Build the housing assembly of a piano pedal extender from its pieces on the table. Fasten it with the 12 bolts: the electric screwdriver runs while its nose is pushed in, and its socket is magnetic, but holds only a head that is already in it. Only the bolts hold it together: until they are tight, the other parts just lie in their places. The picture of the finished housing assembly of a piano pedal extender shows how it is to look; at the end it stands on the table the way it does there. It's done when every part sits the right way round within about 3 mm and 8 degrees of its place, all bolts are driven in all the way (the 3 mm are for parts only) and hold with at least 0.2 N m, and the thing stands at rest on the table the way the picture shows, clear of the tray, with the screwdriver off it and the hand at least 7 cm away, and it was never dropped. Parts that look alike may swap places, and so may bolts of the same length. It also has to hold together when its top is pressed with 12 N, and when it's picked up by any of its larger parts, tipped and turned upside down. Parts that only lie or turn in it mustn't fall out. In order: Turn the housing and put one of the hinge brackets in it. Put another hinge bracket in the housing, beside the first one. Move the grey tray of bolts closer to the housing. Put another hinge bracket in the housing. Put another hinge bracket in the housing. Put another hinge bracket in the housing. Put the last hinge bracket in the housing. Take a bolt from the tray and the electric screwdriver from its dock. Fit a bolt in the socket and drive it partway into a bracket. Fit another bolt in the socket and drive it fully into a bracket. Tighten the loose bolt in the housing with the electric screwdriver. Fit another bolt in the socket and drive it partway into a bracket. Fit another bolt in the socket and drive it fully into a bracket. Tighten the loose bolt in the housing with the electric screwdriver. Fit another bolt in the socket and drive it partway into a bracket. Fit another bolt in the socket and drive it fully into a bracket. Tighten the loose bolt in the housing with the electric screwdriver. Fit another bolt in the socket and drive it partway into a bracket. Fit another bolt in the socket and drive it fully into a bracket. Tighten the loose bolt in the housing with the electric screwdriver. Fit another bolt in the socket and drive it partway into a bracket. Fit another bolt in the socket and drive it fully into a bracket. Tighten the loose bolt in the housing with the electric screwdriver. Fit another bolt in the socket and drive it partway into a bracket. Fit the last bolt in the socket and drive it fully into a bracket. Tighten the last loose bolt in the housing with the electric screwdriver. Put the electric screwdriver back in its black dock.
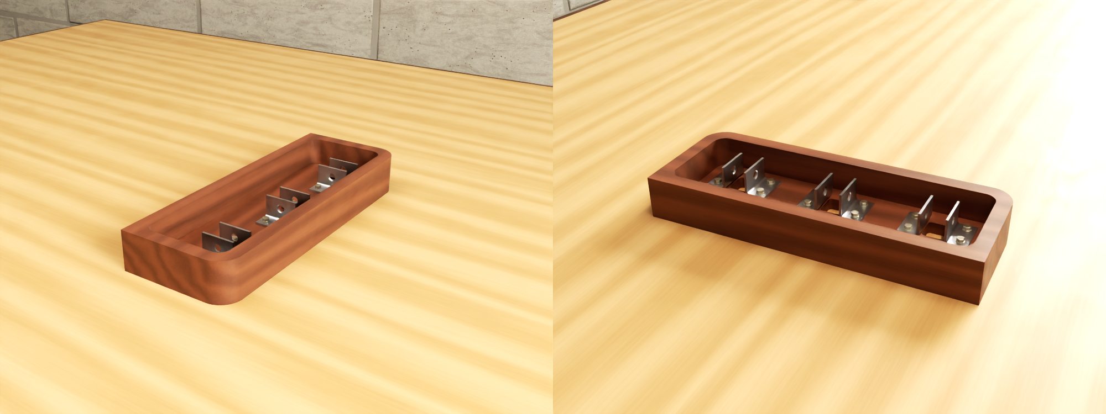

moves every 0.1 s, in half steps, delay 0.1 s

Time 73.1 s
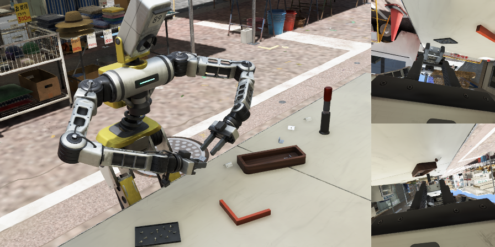C526 R499707590567542561433500574030e395660548 L504698595433543439567499425042e554657697

hold
hold
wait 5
L496502495
L492506489
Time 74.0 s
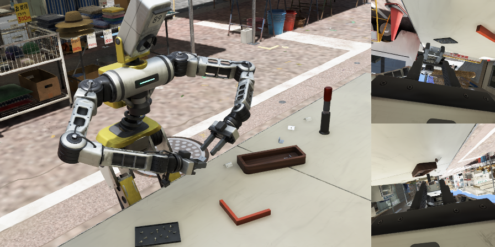C526 R499707590567542561433500574030e395660548 L504699595433542439567499426042e554657697

L488510485500498500500
L487512482
L486512484
L489510487
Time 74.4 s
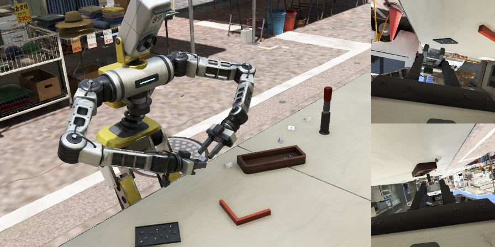C526 R499707590567542561433500574030e395660548 L502701591433542439567499426042e554658693

L492506494
L496502498
hold
L500500500500500500497
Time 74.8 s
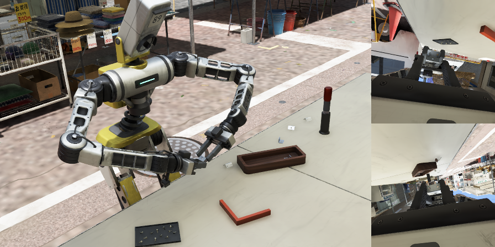C526 R499707590567542561433500574030e395660548 L500702590433542439567500426042e554659691

L500500500
L500500500500500500497
hold
L500500500500500500497
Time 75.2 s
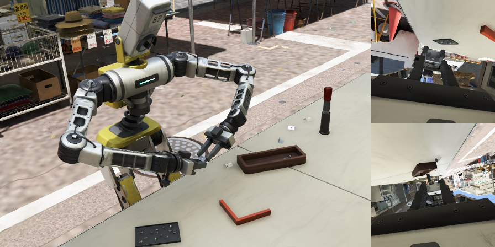C526 R499707590567542561433500574030e395660548 L500702590433542439567500426036e554659691

hold
L500500500500500500497
hold
L500500500500500500497
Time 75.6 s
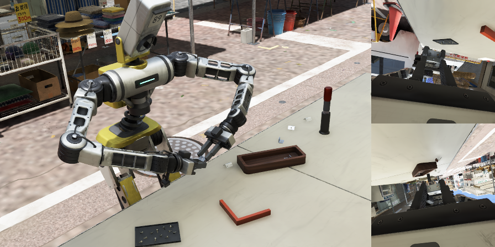C526 R499707590567542561433500574030e395660548 L500702590433542439567500426029e554659691

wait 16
R499500502500500500514
R499500502500500500512
hold
R501500498
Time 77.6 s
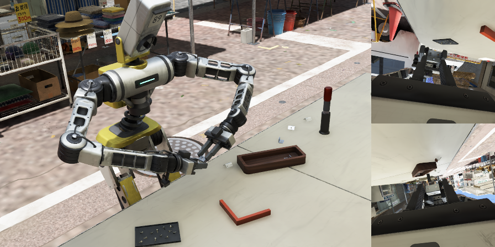C526 R499708590567542561433500574042e395660548 L500702590433542439567500426029e554659691

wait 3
R499498497
R493496492 L505498503
R485492485499500502500 L511494508501500498500
R474490473497502505500 L527494517502502492500
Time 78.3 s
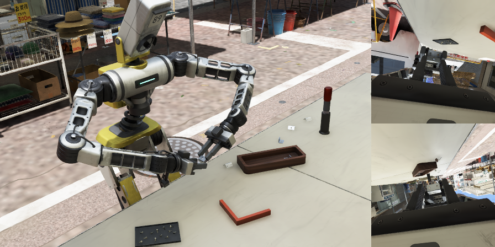C526 R498707589567542561433500574042e394659548 L501701591433542439567500426029e554659691

R462490455494504515500 L547494527506504485500
R456496434492508528540 L569494532509506478500
R453508417488512541540 L591496534510508472500
R450518406483516550540 L602502538513508466500
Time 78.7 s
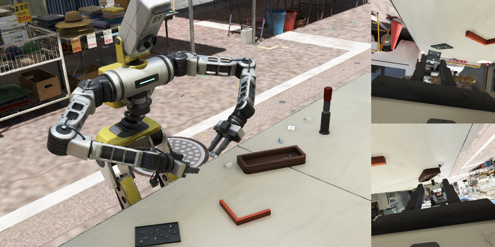C526 R488706574560559554438492578075e388648547 L516700597439556444563493423029e555651698

R446526401481520553536 L606504540517510464500
R441530397478522554500 L606508540517512464500
R441534397477524553500 L604510539519512465500
R442536400476524551500 L604514539518512466500
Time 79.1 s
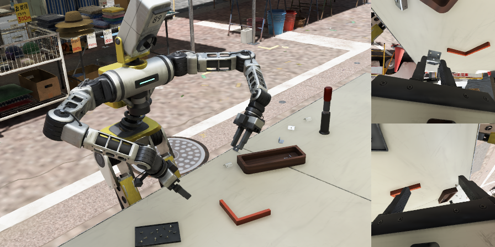C526 R477711555542583537455484588110e388638547 L536701605451575455555487418029e555645700

R443542402473526547500e528482499 L602516538518514466500
R446546404473526542500e528502499 L602520538519514467500
R450548410472526540500 L599522539519514469500e501486480
R457546423475522534500e530520498 L598526540520516470500
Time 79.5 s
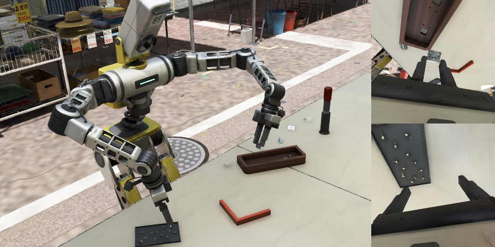C526 R463722531513599511481492598110e396634547 L561706615470591473542487410029e556641697

R468544445480516526500 L600528541520516470500e501492473
R477546466487510516500e522528498 L598532540522514471500
R492536485492504507500 L599530539519516472500e498498465
R495532497 L588538535519514476500
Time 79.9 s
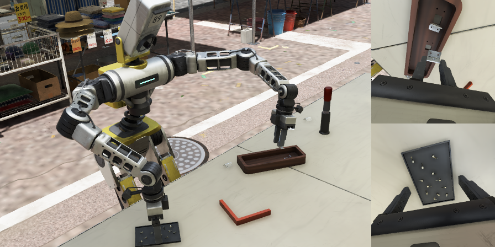C526 R459730523500600500490500599110e400638546 L581711623486598488531493405029e556641692

R500516500e498518499 L572532526516512479500
R499510502 L548538521513508484500
L528542510507504490500
L512540502
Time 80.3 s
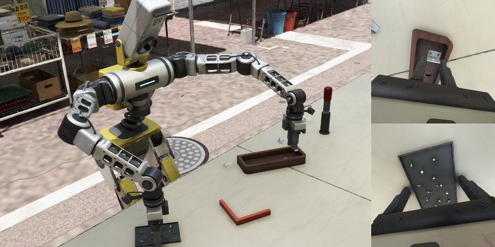C526 R458734523500600500490500599110e400642546 L595719628499600499523500403029e555643685

L505536498501502498500
R500500500 L502530496
L499522497
L499510497
